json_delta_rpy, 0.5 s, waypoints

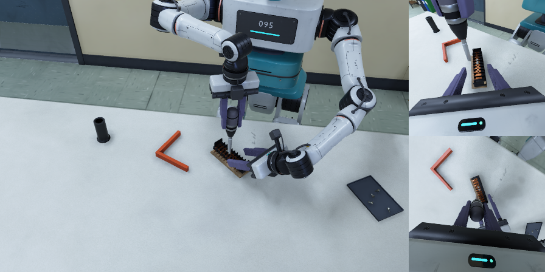R 494 -15 196, 1 0 -100, -48 88 0, 35. L 496 21 57, -42 -71 -57, -86 51 0, 64. Base. Camera 1307 172 961, -67 -23 -70, -32 95 0

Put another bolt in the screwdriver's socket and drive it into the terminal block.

{"right": {"position": {"x": -20.4, "y": 5.9, "z": -20.1}, "rotation": {"roll": 0.0, "pitch": 0.4, "yaw": 0.0}, "grip": 0.20}, "left": {"position": {"x": -16.8, "y": -15.6, "z": -27.3}, "rotation": {"roll": 0.0, "pitch": 0.2, "yaw": -0.4}}}
